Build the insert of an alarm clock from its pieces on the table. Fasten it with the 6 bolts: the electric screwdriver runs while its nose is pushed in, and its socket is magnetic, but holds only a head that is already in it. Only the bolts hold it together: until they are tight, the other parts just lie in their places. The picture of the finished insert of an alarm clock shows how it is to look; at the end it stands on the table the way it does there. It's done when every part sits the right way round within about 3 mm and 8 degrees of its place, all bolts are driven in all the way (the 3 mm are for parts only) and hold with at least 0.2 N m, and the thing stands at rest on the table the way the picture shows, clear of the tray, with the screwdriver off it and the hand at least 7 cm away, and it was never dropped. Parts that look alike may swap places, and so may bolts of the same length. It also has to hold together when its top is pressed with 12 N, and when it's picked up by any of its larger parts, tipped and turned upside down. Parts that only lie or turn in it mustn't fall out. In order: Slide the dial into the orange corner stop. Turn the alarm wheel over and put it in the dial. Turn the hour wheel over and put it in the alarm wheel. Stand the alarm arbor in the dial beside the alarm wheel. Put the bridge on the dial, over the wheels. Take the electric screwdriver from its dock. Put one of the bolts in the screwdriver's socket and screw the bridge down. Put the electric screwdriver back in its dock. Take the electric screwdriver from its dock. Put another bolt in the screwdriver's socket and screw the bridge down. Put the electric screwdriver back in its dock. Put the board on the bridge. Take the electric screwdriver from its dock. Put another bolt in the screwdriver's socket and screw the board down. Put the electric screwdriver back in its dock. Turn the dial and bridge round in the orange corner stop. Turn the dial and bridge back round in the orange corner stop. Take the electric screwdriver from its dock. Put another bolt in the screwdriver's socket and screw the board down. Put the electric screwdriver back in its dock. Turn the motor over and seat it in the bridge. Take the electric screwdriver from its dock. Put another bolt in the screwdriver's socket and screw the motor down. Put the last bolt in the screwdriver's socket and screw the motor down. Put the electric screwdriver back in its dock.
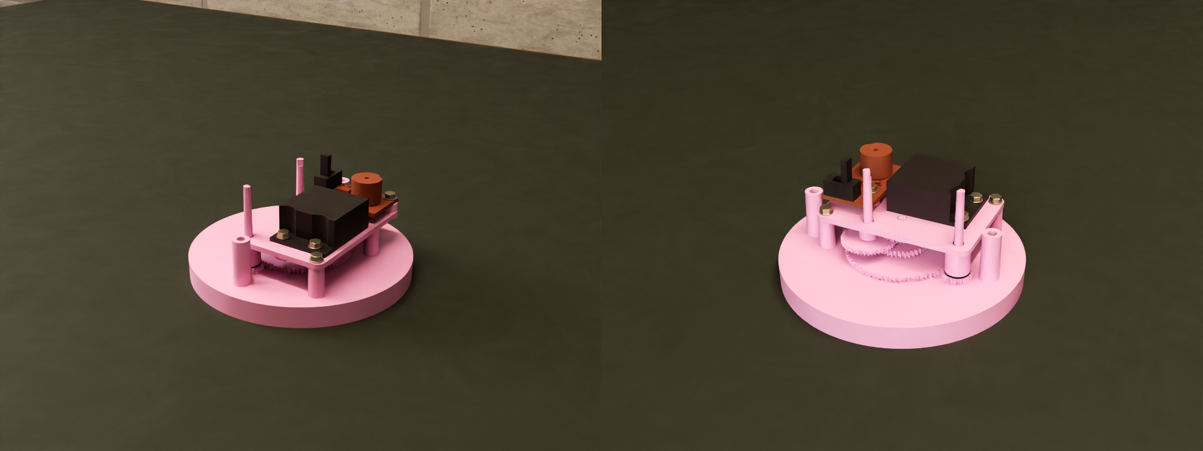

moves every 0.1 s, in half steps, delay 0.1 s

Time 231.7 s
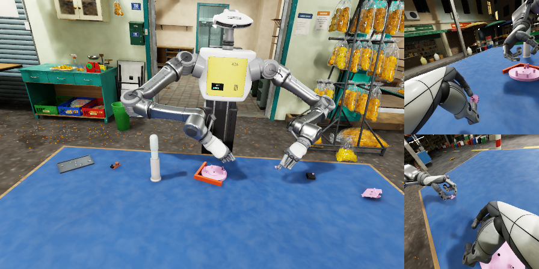C526 R535628476545561565557536426021t515523622i518573624m507547581r489543572e421582507 L592637463450586498543527586007t517466622i518433624m507452569r489454562e676592561

R520476489529524493500t501504500 L466470486502486536500
R519476487528524495500t499498499i500497499m500500499r500500499 L466470486503486534500
R517476483527524497500t500500499i501494498m500500496r500500497 L466468486503486534500
R516476477525524496500t500500499 L463470486502488536500
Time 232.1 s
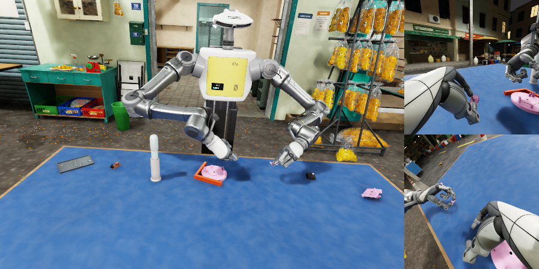C526 R540623473559545568546550427016t516527622i518573624m507547580r489543572e423582505 L584630459429570493526535590007t517466622i518433624m507452569r489454562e671600563

R513476475525526496500t500502500m500500496r500500497 L463470486502486536500
R511478474525528496500m500500497r500500497 L463470486504486537500
R509476472525528496500t500502501i499505502m500500502r500500503 L461470485504486537500
R506476470522528496500i499505502m500500502 L460472484502486536500t500496499
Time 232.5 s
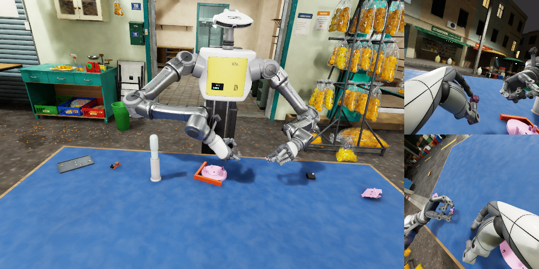C526 R544618467572530562534563430014t516527621i518567622m507547575r489543568e424582504 L576623456414549487507537593007t517466622i518433624m507452569r489454562e662612565

R506476467522528496500 L461472485502486536500i501506497
R505474465522528496500m500500502 L460470487502486536500
R505474462519528497500m500500503 L459470489502486536500
R501474460518530495500e503490492 L459472489502486536500i501505498
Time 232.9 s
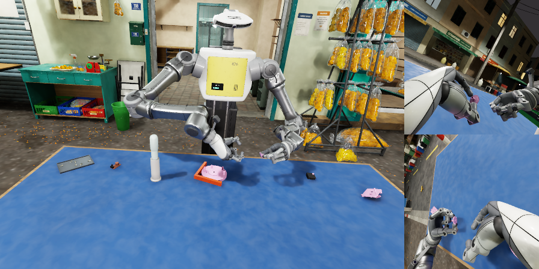C526 R546612459585517550522574437015t516529622i518572624m507547578r489543571e425582504 L568616452406525479489534593007t517466622i518433624m507452569r489454562e644626568

R498476462517528497500 L461474490503488534500t501495499
R497478466515526496500 L464474489504488532500
R498484474512520496500 L470478491503490527500
R500490486507512497500 L479486495500492517500
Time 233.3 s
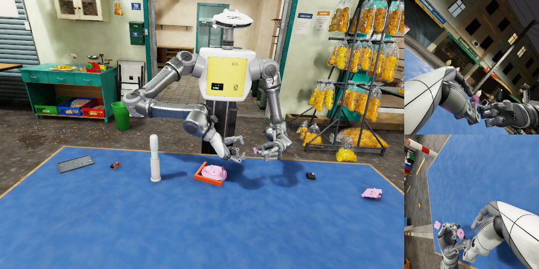C526 R547607450594510533511582444015t516529622i518573624m507547580r489543571e425580503 L559609449404501471472527592007t517466622i518433624m507452569r489454562e622636571

R502492494503506500500 L488492499500496510500
R501496498
hold
hold
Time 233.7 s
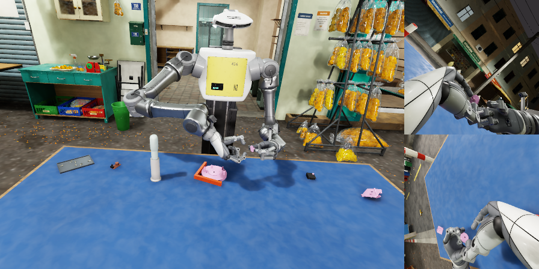C526 R547605447596508528509584446015t516529622i518573624m507547580r489543571e426580502 L556607448406493467467523591007t517466622i518433624m507452569r489454562e613639572

hold
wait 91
R510504502503498492500
R521508505505498482500
R517508504504498483500 L500498500
